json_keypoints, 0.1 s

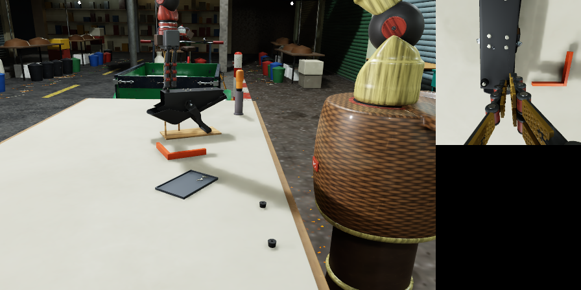R 672 -320 207, 0 3 -100, -50 86 3, 6. Base. Camera 461 969 400, 2 -95 -31, -100 -3 1
{"arm": {"points": [671.9, -323.8, 326.7, 678.9, -330.8, 206.5, 666.0, -308.7, 207.1]}, "base": [0.0, 0.0, 0.000]}

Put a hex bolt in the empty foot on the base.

{"arm": {"points": [671.5, -323.8, 325.7, 677.1, -328.5, 205.5, 667.1, -311.2, 206.0]}, "base": [0.0, 0.1, 0.000]}
